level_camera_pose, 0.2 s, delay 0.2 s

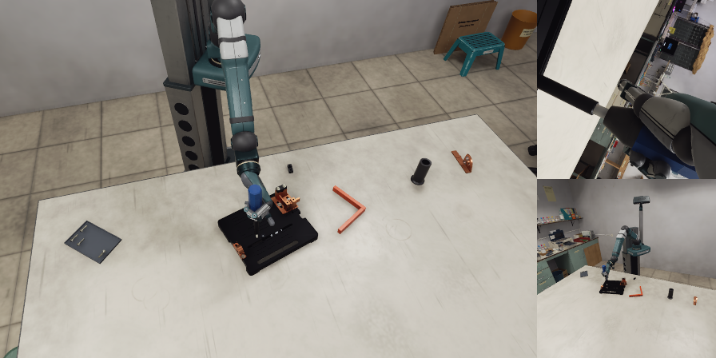R -57 862 568, -45 39 -80, 87 0 -49, 0, tips 66 95 79, 21 32 80, 5 27 67. Base. Camera 1047, 0 76 65, 100 0 0
R486715392455539420587500451000t500500500i500500500m500500500 B500500500

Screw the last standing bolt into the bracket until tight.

R472713390449540424583500444000t498500501i501500489m500505491
